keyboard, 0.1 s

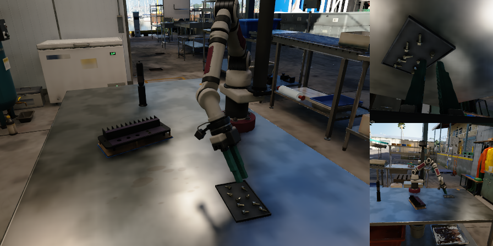R 150 434 613, 37 86 -35, 68 0 73, 17. Camera 480, -1 40 92, 100 2 0

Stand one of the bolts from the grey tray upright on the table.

> d1 f4 s1
